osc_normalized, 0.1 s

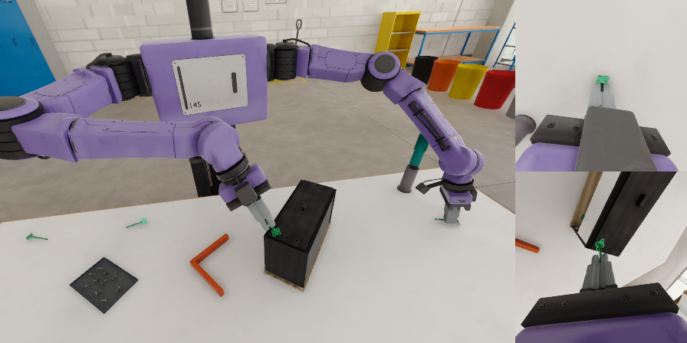R 484 24 956, 32 38 -87, 7 91 42, 4. L 520 626 777, 15 19 -97, 79 -61 0, 4. Base. Camera 824 -102 1334, -79 25 -56, 33 94 -4

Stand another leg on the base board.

[-0.003, -0.004, 0.000, 0.000, 0.000, 0.000, 0.62, 0.000, 0.000, 0.000, 0.000, 0.000, 0.000, 1.00, 0.000, 0.000, 0.000]
